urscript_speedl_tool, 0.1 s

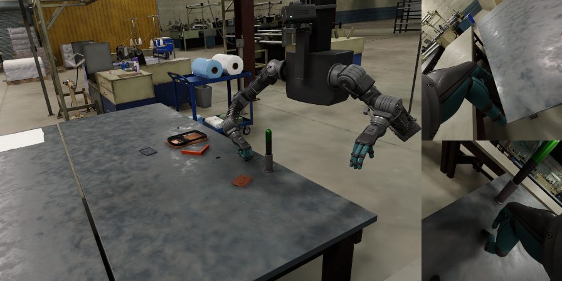R 142 760 1625, 2 100 -3, 59 -4 -80, 8, tips 18 30 106, 18 64 107, 6 43 74, -10 40 66. L 540 546 1095, 0 100 0, 83 0 55, 96, tips 15 12 123, 21 -106 124, 4 -106 125, -13 -107 122. Base. Camera 772, -3 36 93, 100 8 0

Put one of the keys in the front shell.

speedl(in_tool([0.003, 0.000, 0.025, -0.04, 0.00, -0.02]), a=5) # right
rq_move(234) # right
set_thumb([0.000, 0.000, 0.000]) # right
set_index([0.000, 0.000, 0.000]) # right
set_middle([0.000, 0.000, 0.000]) # right
set_ring([0.000, 0.000, 0.000]) # right
speedl(in_tool([0.000, 0.000, 0.000, 0.00, 0.00, 0.00]), a=5) # left
rq_move(0) # left
set_thumb([0.000, 0.000, 0.000]) # left
set_index([0.000, 0.000, 0.000]) # left
set_middle([0.000, 0.000, 0.000]) # left
set_ring([0.000, 0.000, 0.000]) # left
set_base([0.000, 0.000, 0.00])
